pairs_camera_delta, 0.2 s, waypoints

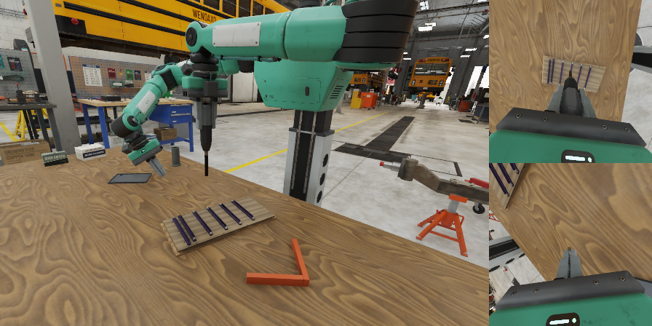R -319 36 841, 48 81 35, -85 52 -4, 2. L -108 -107 608, -5 94 33, 83 -15 54, 30. Base. Camera 1155, 4 -94 -33

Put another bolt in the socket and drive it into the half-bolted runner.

R: position x=+100 y=+24 z=-88 rotation rx=-26.0 ry=-21.9 rz=-37.7 grip=-2 | L: position x=+0 y=-1 z=+0 rotation rx=-0.4 ry=+0.0 rz=+0.1 grip=-10 | base forward=+0 left=+1 turn_left=+0.0
